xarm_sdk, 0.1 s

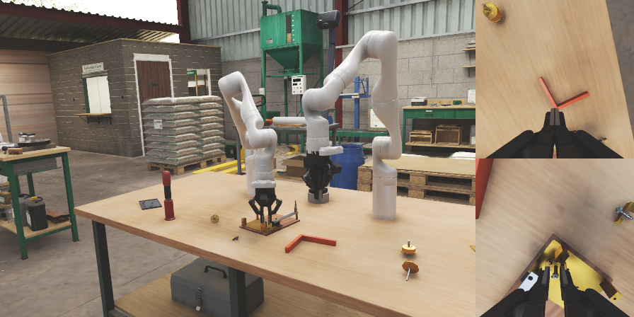R 447 13 811, -1 0 -100, 52 -85 0, 16. L 475 251 950, 0 0 -100, 94 -34 0, 0. Camera 1568 829 1297, -75 -63 -18, -64 77 -5
right.set_servo_cartesian([447.5, 12.7, 811.2, 179.9, 0.4, 31.6])
right.set_gripper_position(154)
left.set_servo_cartesian([475.1, 251.1, 950.2, 179.8, 0.2, 70.3])
left.set_gripper_position(0)

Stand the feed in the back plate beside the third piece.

right.set_servo_cartesian([447.5, 12.7, 818.2, 179.9, 0.3, 31.5])
left.set_servo_cartesian([475.2, 251.1, 950.3, 179.8, 0.2, 70.3])
left.set_gripper_position(5)
